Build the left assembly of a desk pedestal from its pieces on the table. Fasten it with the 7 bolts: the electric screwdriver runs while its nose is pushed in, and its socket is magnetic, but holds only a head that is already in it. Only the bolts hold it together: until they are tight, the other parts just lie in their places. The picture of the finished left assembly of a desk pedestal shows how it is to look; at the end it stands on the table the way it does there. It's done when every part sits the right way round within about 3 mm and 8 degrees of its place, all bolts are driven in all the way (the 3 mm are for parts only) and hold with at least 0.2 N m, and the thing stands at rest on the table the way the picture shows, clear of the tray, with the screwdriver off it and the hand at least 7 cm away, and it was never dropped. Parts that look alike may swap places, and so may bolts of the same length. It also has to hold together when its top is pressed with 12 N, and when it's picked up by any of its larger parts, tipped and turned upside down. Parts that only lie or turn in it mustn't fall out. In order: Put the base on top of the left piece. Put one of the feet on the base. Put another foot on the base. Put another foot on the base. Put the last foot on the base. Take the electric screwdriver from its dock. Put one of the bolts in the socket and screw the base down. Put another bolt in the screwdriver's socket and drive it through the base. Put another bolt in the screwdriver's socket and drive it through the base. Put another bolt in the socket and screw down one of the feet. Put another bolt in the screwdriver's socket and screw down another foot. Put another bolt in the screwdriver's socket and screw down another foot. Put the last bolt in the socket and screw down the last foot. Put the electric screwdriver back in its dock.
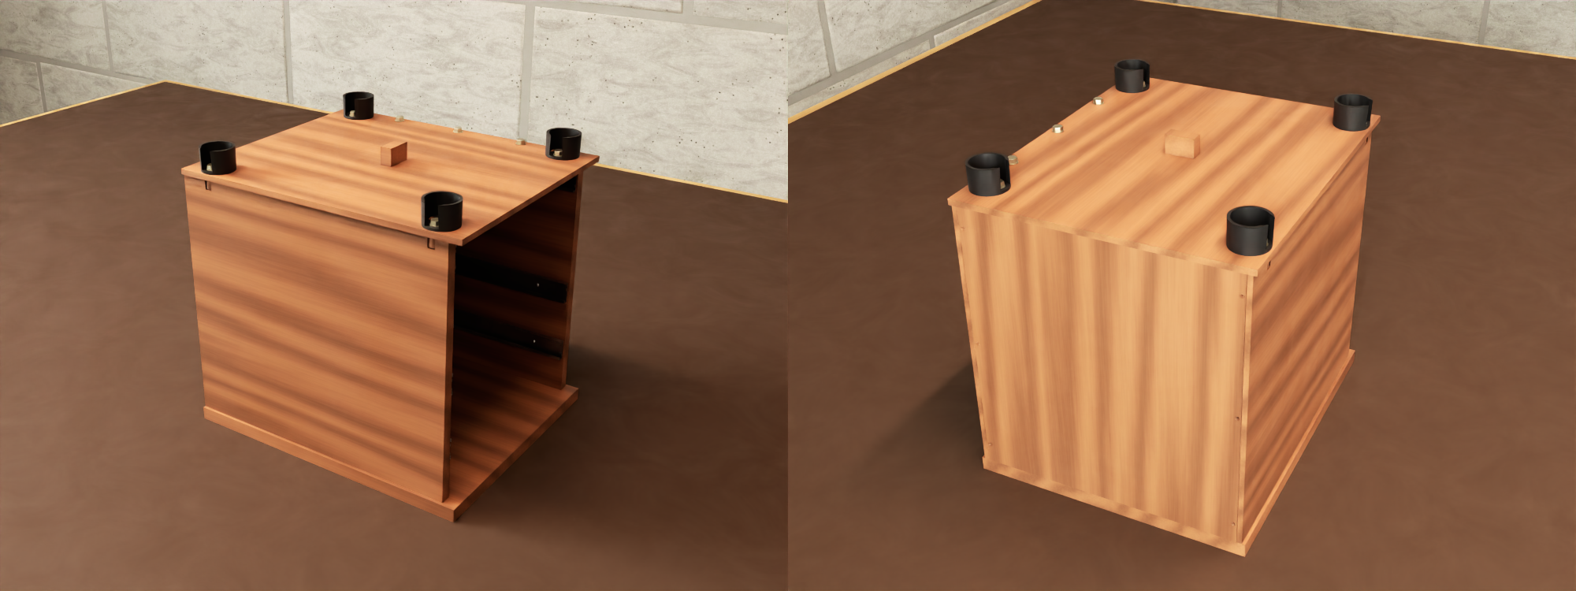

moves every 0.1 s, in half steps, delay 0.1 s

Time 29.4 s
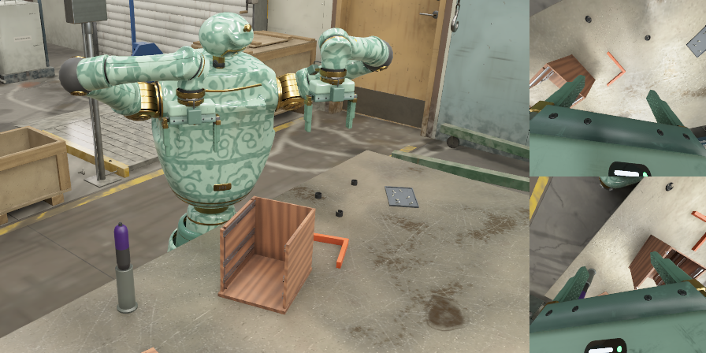C523 R459628578500600500595500531110e388584591 L547620609500600500595500532110e586581667

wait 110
R500502500 L500502500
Re498490502 Le502492502
hold
Re499480504 Le503482504
Re498480502 Le502482502
Re499476504 Le503478504
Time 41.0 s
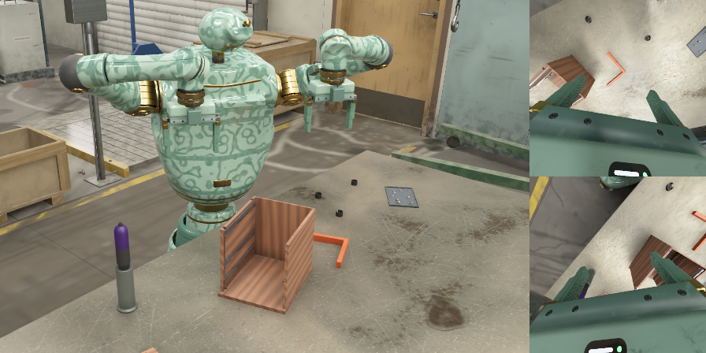C523 R458628578500600500595500531110e388582592 L546621609500600500595500532110e586579667

Re498480502 Le502482502
Re499480504 Le503482504
Re499480504 Le501482504
hold
R498498502e499482504 L498498502e501484504
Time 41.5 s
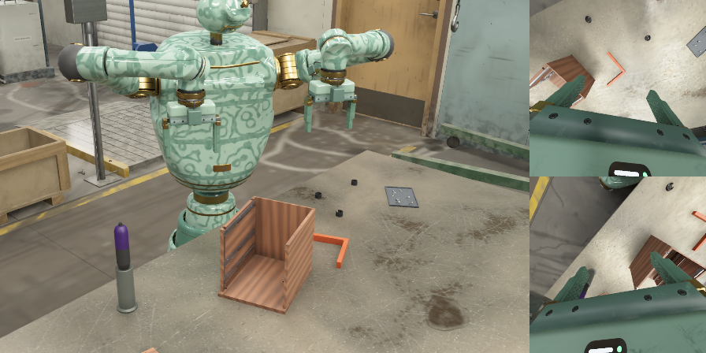C523 R459628578500600500595500532110e388576593 L547620609500600500595500532110e587573668

hold
R500492502e499482504 L498494502e500484502
L500498502
hold
hold
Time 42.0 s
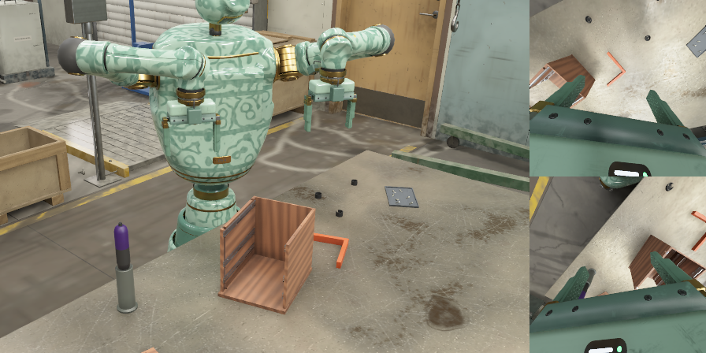C523 R459627578500600500595500532110e388572594 L546620609500600500595500532110e586570669

L500498500
hold
R498498502
hold
hold
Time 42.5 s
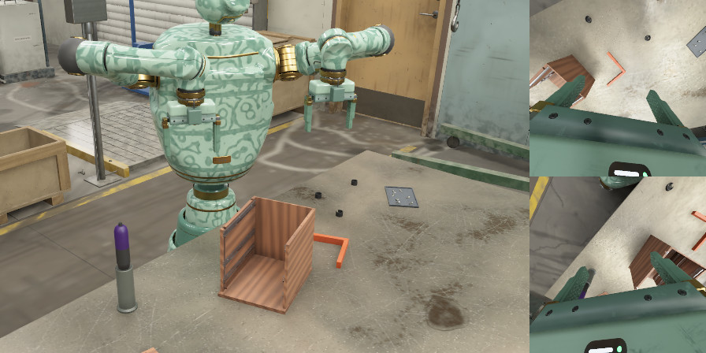C523 R459628578500600500595500532110e388572594 L546620609500600500595500532110e586570669

hold
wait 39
B502496504
B507489511
B512480520
B517472528
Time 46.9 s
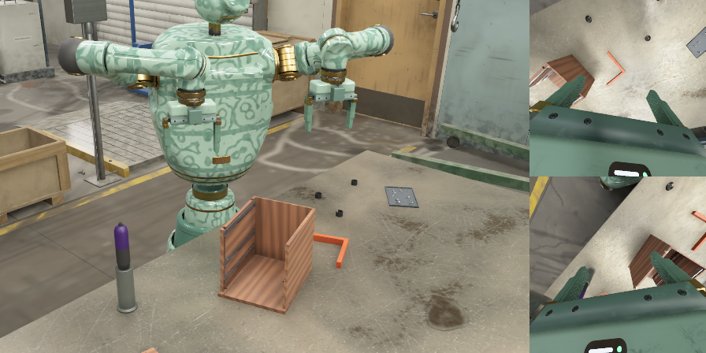C523 R459627577500600499594500533110e388572591 L547620609500600500594500534110e585570669

B520467533
B522465535
B522465536
B519470532
B515476525
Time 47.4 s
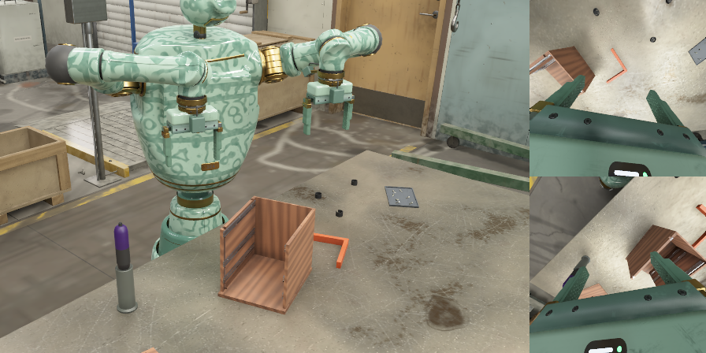C523 R461628561500600500590500544110e389572568 L545620603500600500590500544110e576570668

B510483517
B505491509
B504490509
B508478520
B514464534
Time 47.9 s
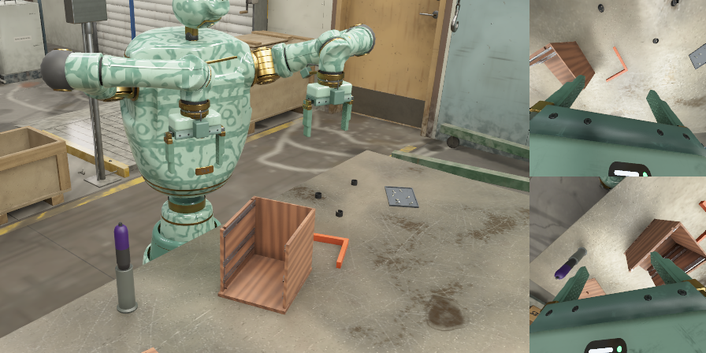C523 R464628555500600500587500549110e391572556 L544620602500600500587500550110e572570668

B518455542
B519452545
B517457541
B514465534
B508479520
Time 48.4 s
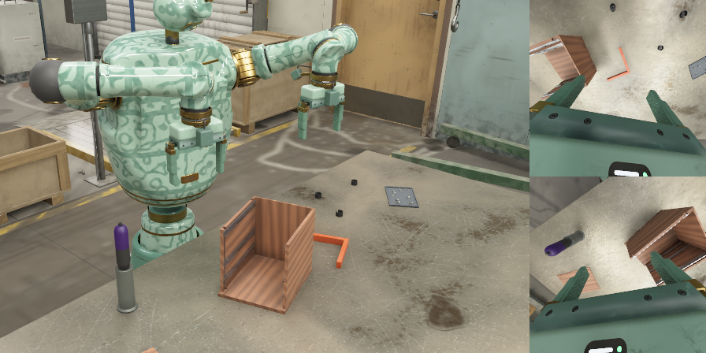C523 R467628540500600500579500561110e395572532 L539620598500600500579500562110e557570668

B503488511
B503483515
B506469528
B510457539
B511451544
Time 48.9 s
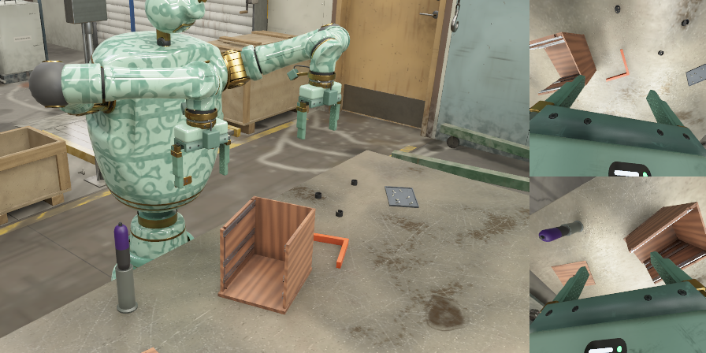C523 R469627535500600499574501567110e398572519 L537620598499600499574501568110e549570668

B511453543
B509460537
B505475523
hold
hold
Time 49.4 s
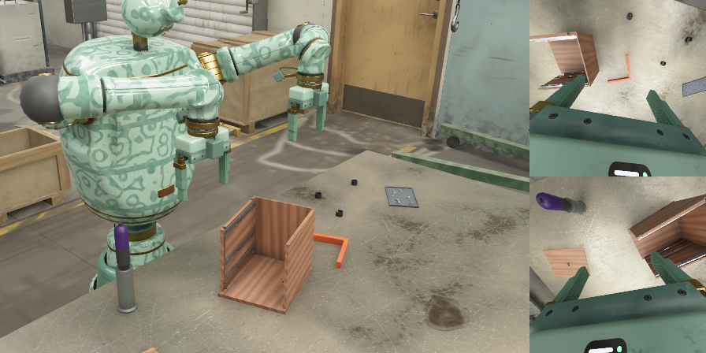C523 R471628522500600500564500577110e403572499 L530620595500600500564500577110e533570667

hold
hold
hold
hold
hold
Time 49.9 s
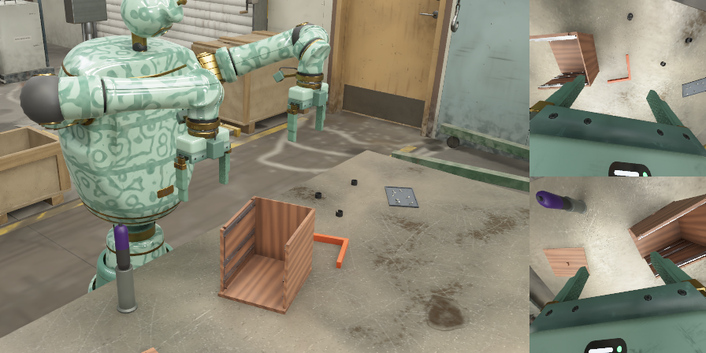C523 R472628522500600500564500577110e403572499 L530620595500600500564500577110e533570667

hold
hold
hold
hold
hold
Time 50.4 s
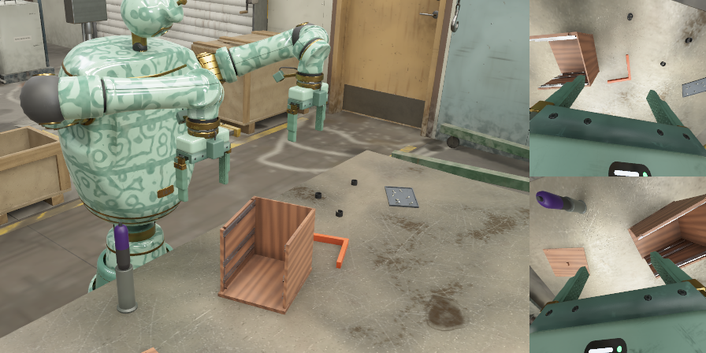C523 R472628523500600500564500577110e403572499 L530620595500600500564500577110e533570667

hold
R498500498500502500500
R497504494500508500500
R496508489500516500494
R492516479500530500500
R486524468500544500489
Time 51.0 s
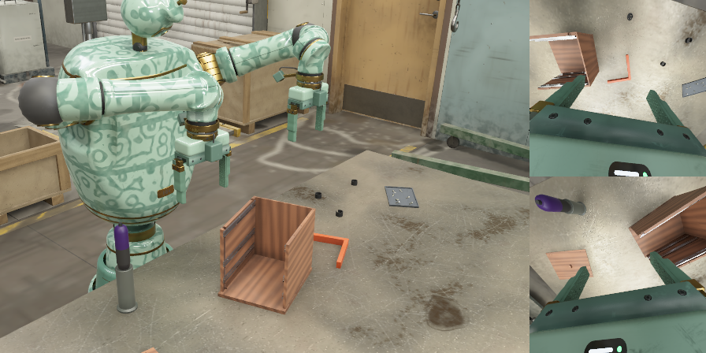C523 R471629521500600500571500571104e402573499 L530620595500600500564500577110e533570667

R480532459500556500500
R477536454500564500494
R476538450500568500500
R478536449498566500493
R478534449498566500500
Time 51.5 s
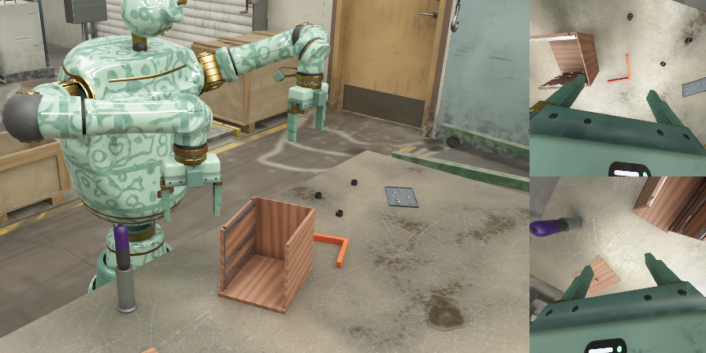C523 R466638509500600500597500523084e396580495 L530620595500600500564500577110e533570667

R478534451500568500494
R478534451500568500500
R478538451498566500493
R478538451498566500500
R476538450500568498494
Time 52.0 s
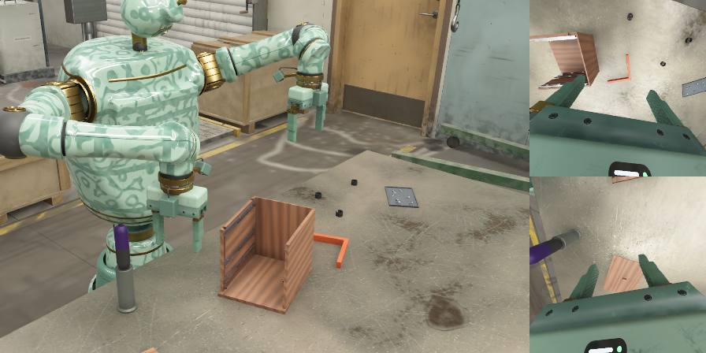C523 R460648495500600500593500462072e389587493 L530620595500600500564500577110e533570667

R476538452500568498500
R478536451498568500493
R480536451498568500500
R480536451500566500494
R478540451500566500500
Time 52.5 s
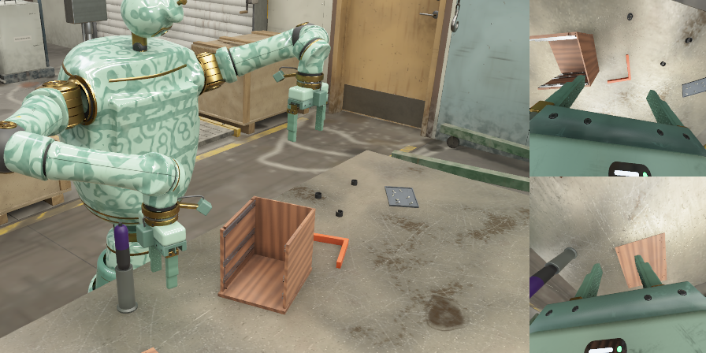C523 R454658482500600500552500415052e384594492 L530620595500600500564500577110e533570667

R478540449498568500493
R478540449498568500500
R478538451500568500494
R476538452500568498500
R476538450498568498493
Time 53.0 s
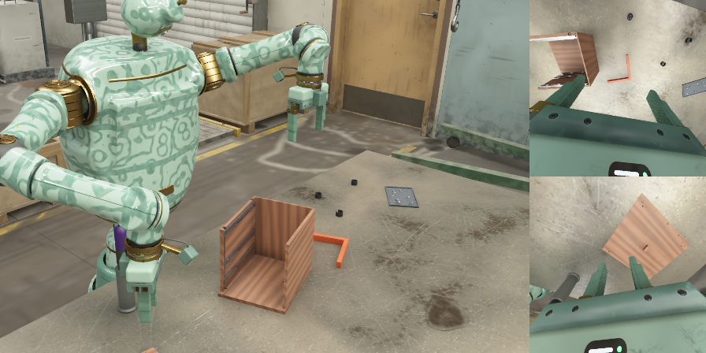C523 R449669469499600500493500400040e382600492 L530620595500600500564500577110e533570667

R476536450498568500500
R478534449498566500495
R478536451498564500500
R481536457500558500497
R483536467500546500500
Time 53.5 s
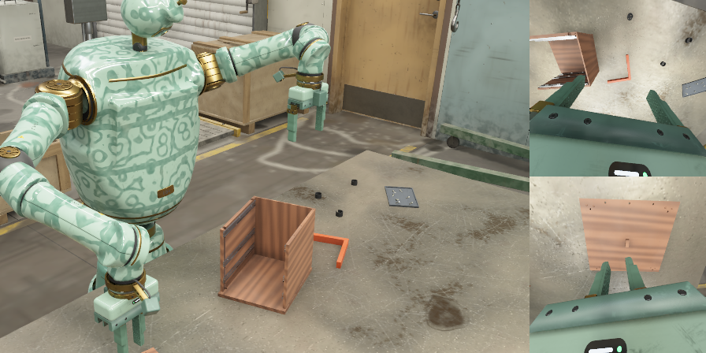C523 R442679456499600500436500423024e383606493 L530620595500600500564500577110e533570667

R490530478498530498500
R493522487498516498500
R497514496498506500500
hold
hold
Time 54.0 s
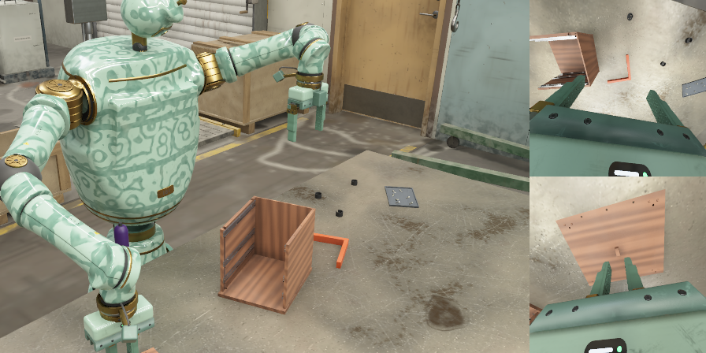C523 R440686452499600500422500437025e385610494 L530620595500600500564500577110e533570667

hold
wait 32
R500504500
R500512498
R500524498
R499540496
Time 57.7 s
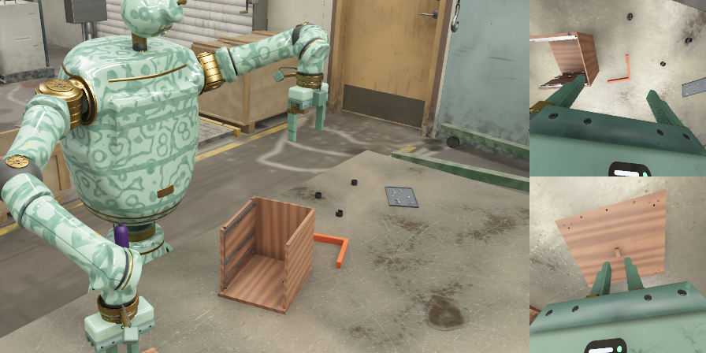C523 R441687451499600500422499437025e386611494 L530620595500600500564500577110e533570667

R501548496
R501548496
R500536498
R500524500
R500512500
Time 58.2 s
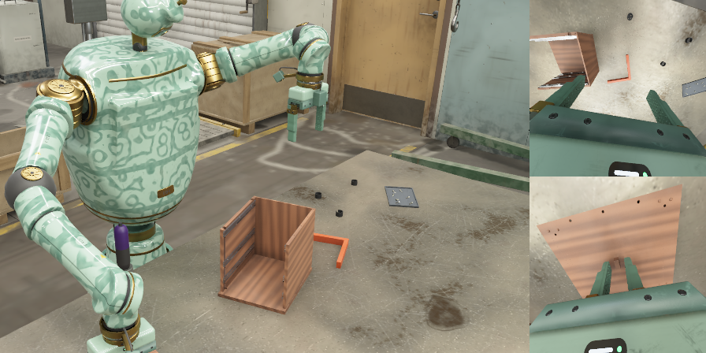C523 R441698450499600500422500437025e391617496 L530620595500600500564500577110e533570667

hold
hold
R500498500500500500475
hold
hold
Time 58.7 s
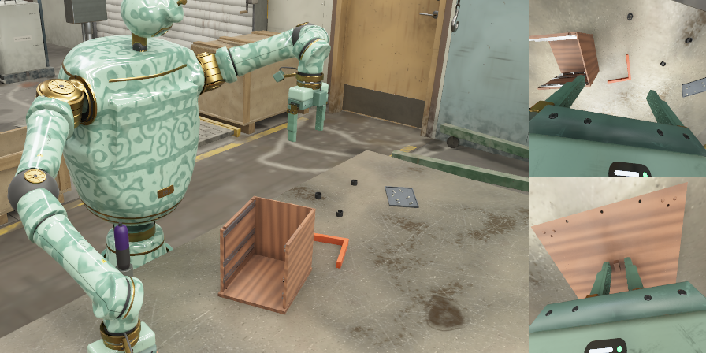C523 R441700450499600500422499437017e392618496 L530620595500600500564500577110e533570667

hold
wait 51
L500500500
L503500495496498499500
L508502490491498498500
L512504488489496496500e501504506
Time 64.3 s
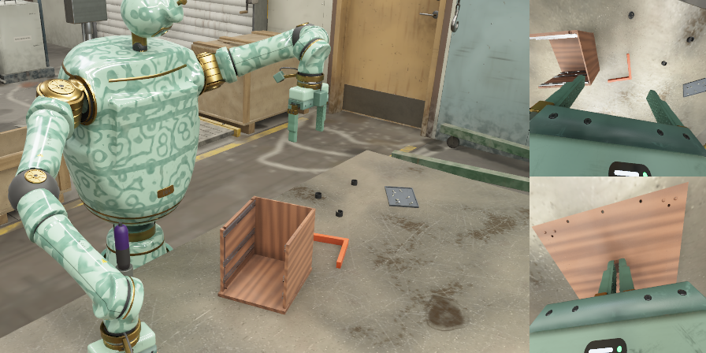C523 R441700450499600500422500437007e392618496 L531620594500600498563501578110e533571667

L517506482487496494500
L520504478482494493500e502506510
L525504473478494492500
L531502470474494491500e501508516
L538500466471496489500
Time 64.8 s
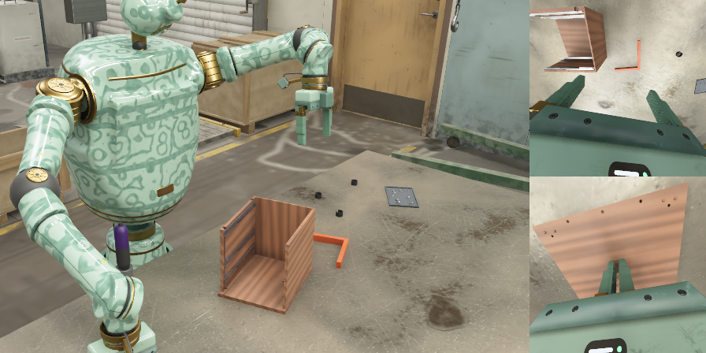C523 R441700450499600500422499437007e393618497 L536622588506598483560510580110e533573669

L543494461469496486500e501512518
L549490458464498483500e500512520
Re498498498 L551484458461500479500
L553476457459502475500
L553464457456506472500e501516526
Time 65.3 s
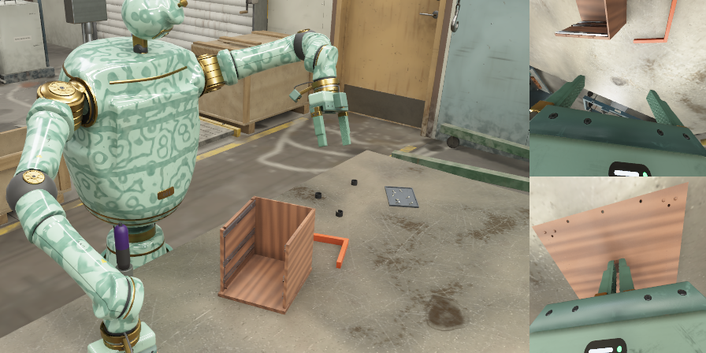C523 R441699450499600500422499437007e391618495 L549620577520587455561525575110e534576674

L553460459455510468500
L552448461452514464500e497518529
L545442467454516462500
L533432473455520456500e496518533
L519428480456526451500
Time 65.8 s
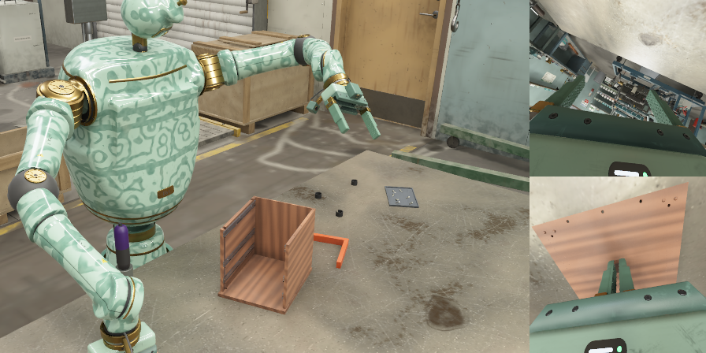C523 R441700450499600500422499437007e392618496 L562607567535553423577531556110e534581681

L502424489457532447500e495520536
L485428499461536444500
L467432506464540442500e491520536
L450440518468542439500
L436452529473544436500e488516535
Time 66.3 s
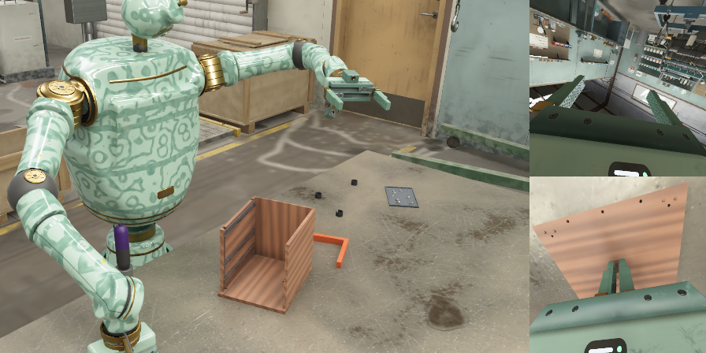C523 R441700450499600500422499437007e392618496 L560589565521508403598500521110e532586689

Re500500500 L428468538479546433500
L425484543487546431500e486514533
Re505496505 L424496551493544430500
L432524558501542431500e486514531
Re503496504 L441530562505540432500
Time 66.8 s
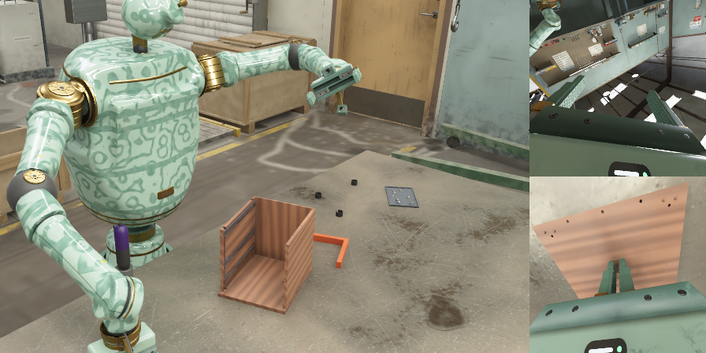C523 R441700450499600500422500437007e391618495 L541584576481494402582444487110e529589698

L454554566513536432500e485512529
Re505496505 L465560570520534433500
L482578575527530440500e485512525
Re503496504 L495578578530528443500
L510588586537524448500e486514523
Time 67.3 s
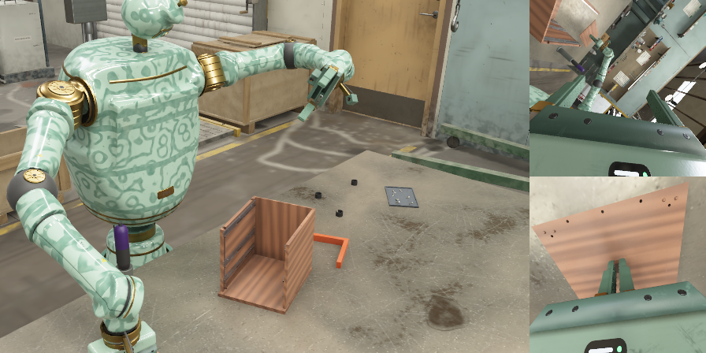C523 R441700450499600500422499437007e392618496 L532600595458528414530414458110e524590707

Re505496505 L521580590540520452500
L533582596543514457500e486512521
Re503496504 L539568596543510461500
L544566599546506465500
L544552599545502469500
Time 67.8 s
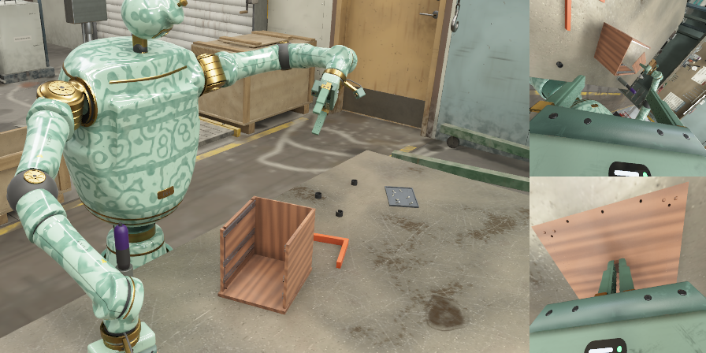C523 R441700450499600500422499437007e392618496 L540620619467571438490431428110e520592713

L544546601544498475500
L543534598541494478500
L540526592539492482500
L536520589538490485500
L530514584534488487500
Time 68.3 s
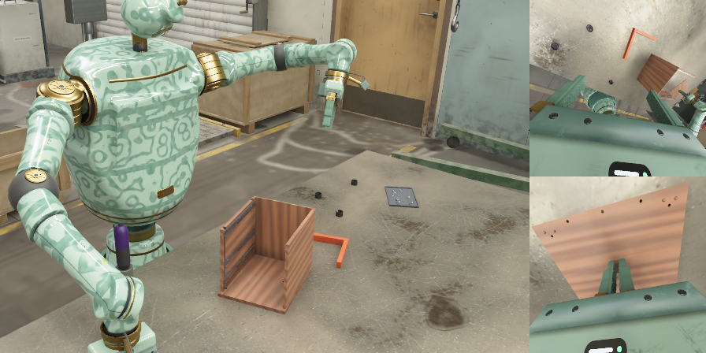C523 R441700450499600500422499437007e392618496 L551631644485593467482465408110e515594718

L525510579530486488500
L520506570527486491500
L516502562523486492500
L512500553519488494500
L511500545517488495500
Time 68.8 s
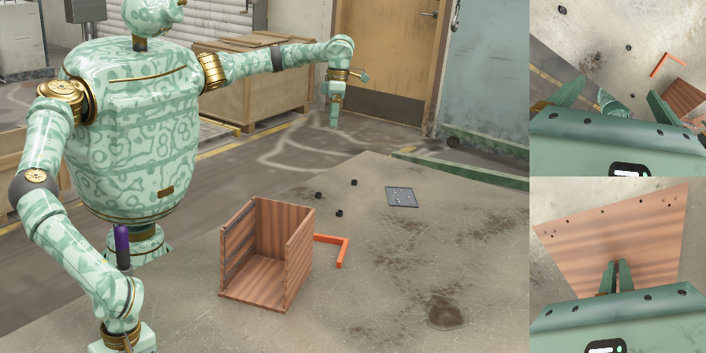C523 R441700450499600500422499437007e392618496 L557633663496599489492489401110e512596721

L507500537513490495500
L506498529512492498500
L504498522508494498500
L503498514506496499500
L500500508
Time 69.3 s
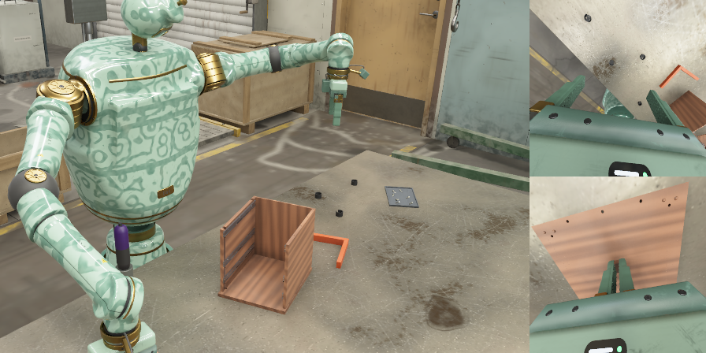C523 R441700450499600500422499437007e392618496 L559633671499600499500499400110e511597722

hold
hold
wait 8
R498496500
R498490500 L498506500
R500482502 L498512500
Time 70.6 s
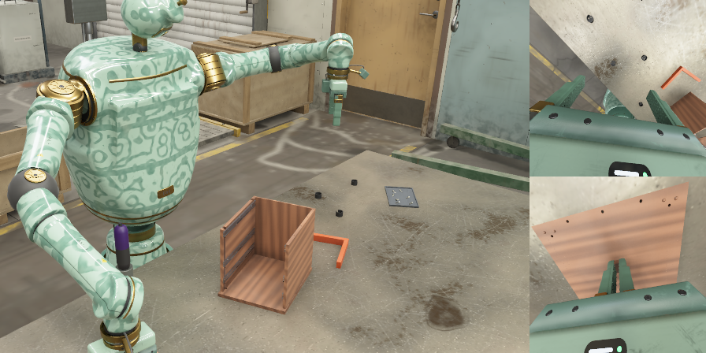C523 R441699450499600500422499437007e392618496 L559633671499600500500500400110e511597722

R503472506500498500500 L498520502500498498500
R509458513 L500524502
R517446525500496500500 L498520502
R526436542500492500500 L498514500
R533432557502490500500
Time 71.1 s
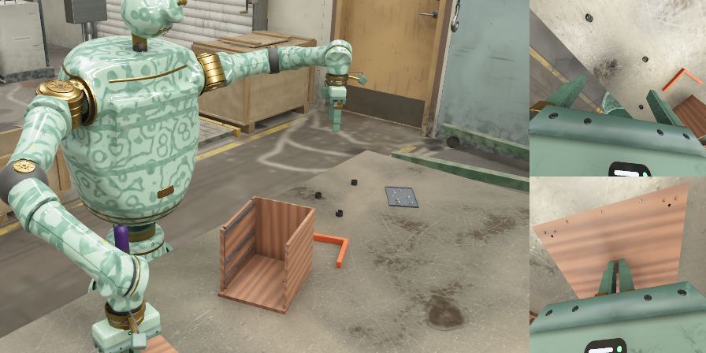C523 R444689454499600499424499435007e388613494 L559638672500600500501500400110e510598723

R540428568502488500500
R543428573502488500500
R543430575502488502500
R543430575502488502500
R545428575500488500500
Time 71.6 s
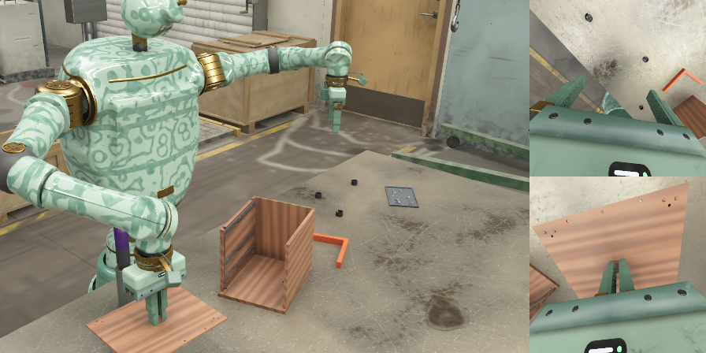C523 R454671472499600500431499427007e386604493 L559639671500600500501500400110e510598724

R547426574500486500500
R547426574502486500500 L498500502
R547430574502488502500
R547438576502488502500
R551452582500488500500
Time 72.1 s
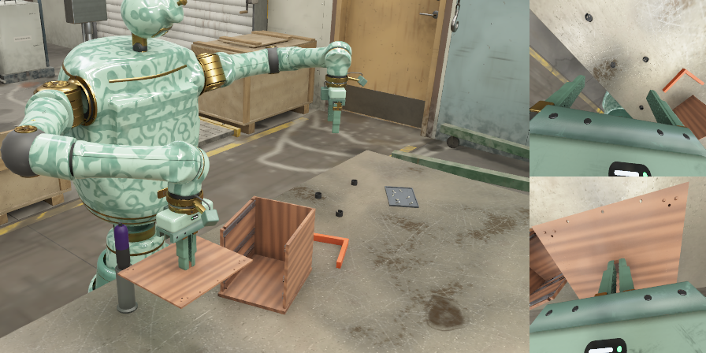C523 R467652491499600499440499420007e393596493 L559639672500600500501500400110e509598724

R552466588500486500500
R555480593500486500500
R557490595502488500500
R557496593502488500500
R557496593502488500500
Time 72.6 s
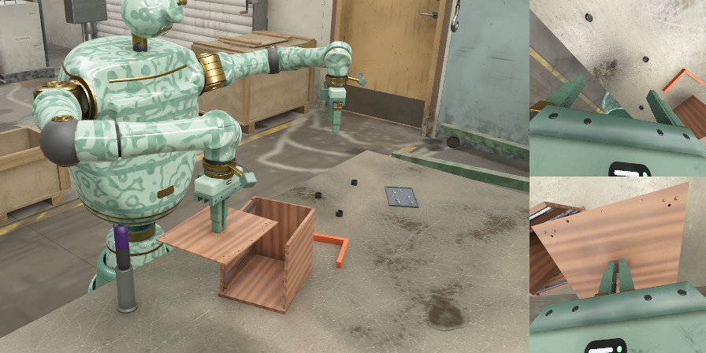C523 R481646515499600500450499414007e410592497 L559639672500600500501500400110e509598724

R557496597500488498500
R554498591500488498500
R548504578500488498500
R539512564502492500500
R526520542502494500500
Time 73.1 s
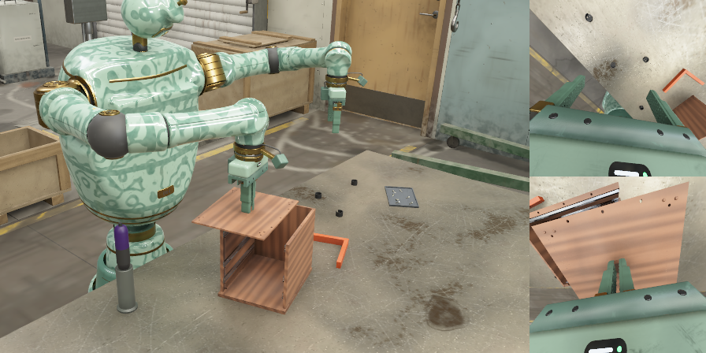C523 R495646538499600499460499409007e429592508 L559639672500600500501500400110e509598724

R515524526
R506520511
R500514502
R500506500
hold
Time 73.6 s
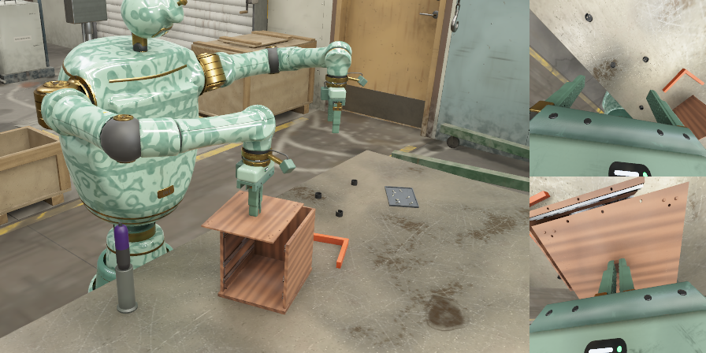C523 R498651543499600500461500408007e434595512 L559639672500600500501500400110e509598724

hold
hold
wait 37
R502500502
R507500505
R509500506
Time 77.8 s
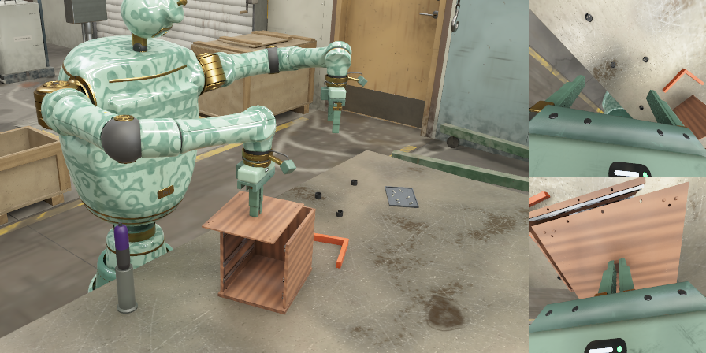C523 R499652543499600500461500408007e434595512 L559639672500600500501500400110e509598724

R509500506
R507502507
R507502507
R507500507498500498500
R509500506
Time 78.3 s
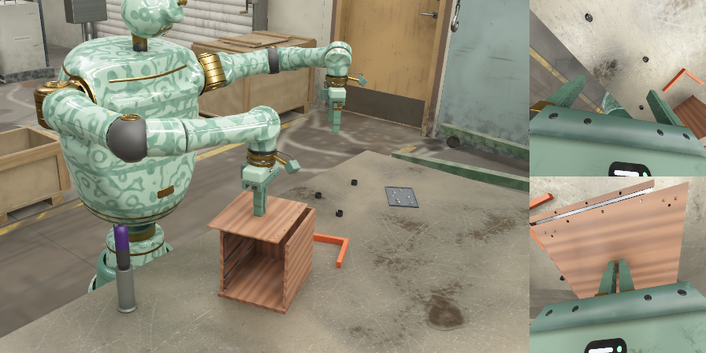C523 R502652545499600500461500408007e436596514 L559639672500600500501500400110e509598724

R509500506
R509500506
R509500506
R509500506
R507502507
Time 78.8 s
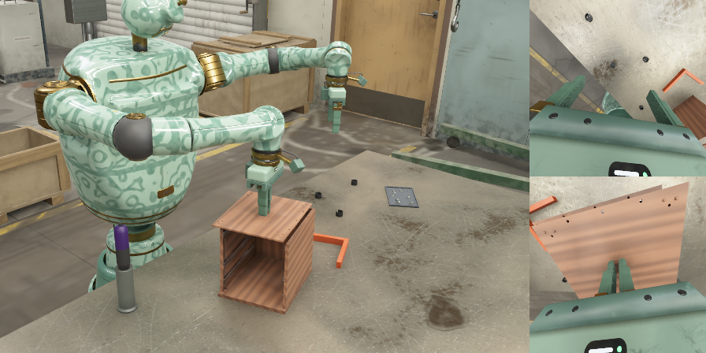C523 R504653547500600499461499408007e439596516 L559639672500600500501500400110e509598724

R507502507
R507500505
R507502505
R507504505500498500500
R505504505
